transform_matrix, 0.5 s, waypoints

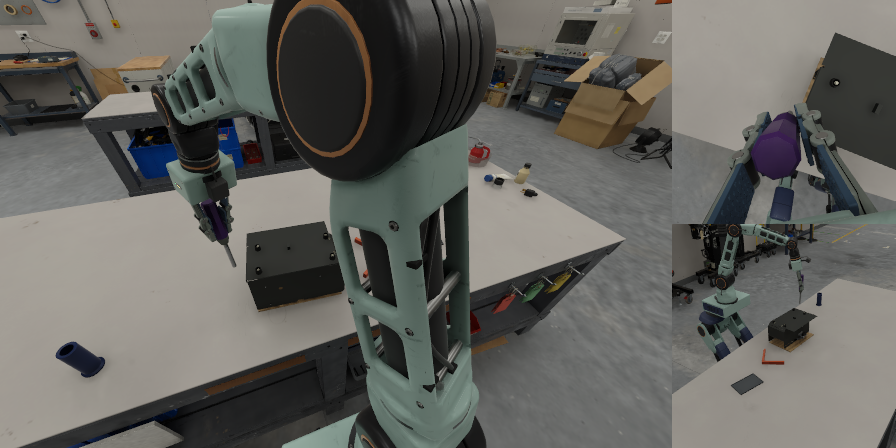R 498 224 310, 19 12 -97, 53 -85 -1, 27. Base. Camera 0 107 691, 72 -25 -65, -32 -95 0
matrix: 0.828 0.527 0.189 0.498 0.512 -0.850 0.124 0.224 0.226 -0.006 -0.974 0.310; gripper: 0.027
base: 0.000 0.000 0.000

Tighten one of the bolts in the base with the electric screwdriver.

matrix: 0.952 0.186 0.245 0.528 0.180 -0.983 0.047 0.037 0.249 0.000 -0.968 0.317; gripper: 0.000
